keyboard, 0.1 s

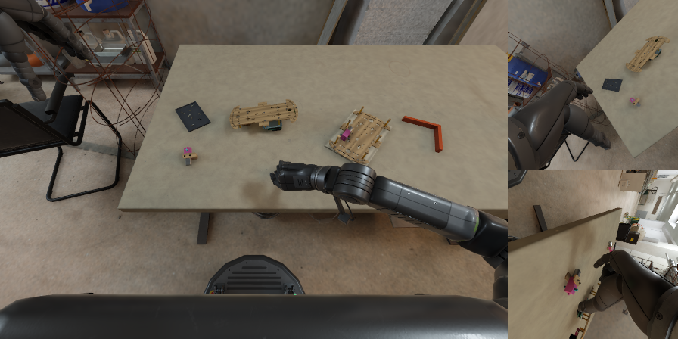R 102 519 316, -5 62 79, -96 19 -21, 55, tips 15 -1 125, 15 94 126, 7 44 74, -10 40 66, -22 39 60. L -327 201 322, 0 100 0, -18 0 -98, 96, tips 15 12 123, 21 -106 124, 4 -106 125, -13 -107 122, -28 -104 102. Base. Head 0 55. Camera 587, 0 85 53, 100 0 0

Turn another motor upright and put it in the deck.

R> d1 f8 w3 q1
